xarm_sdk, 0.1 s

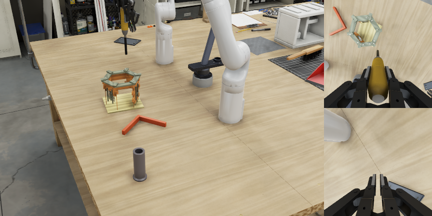R 159 -550 144, -19 19 -96, 82 -52 -26, 8. L 369 -72 369, 0 0 -100, 30 -96 0, 30. Camera 864 1395 827, -36 -78 -51, -91 42 0
right.set_servo_cartesian([158.5, -550.4, 144.5, -164.9, -3.1, 56.9])
right.set_gripper_position(80)
left.set_servo_cartesian([368.7, -71.8, 369.4, 179.8, -0.1, 17.2])
left.set_gripper_position(297)

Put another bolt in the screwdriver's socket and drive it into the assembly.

right.set_servo_cartesian([133.8, -595.9, 131.7, -167.7, 4.1, 54.4])
right.set_gripper_position(90)
left.set_servo_cartesian([368.7, -71.8, 370.2, 179.9, 0.0, 17.1])
left.set_gripper_position(0)
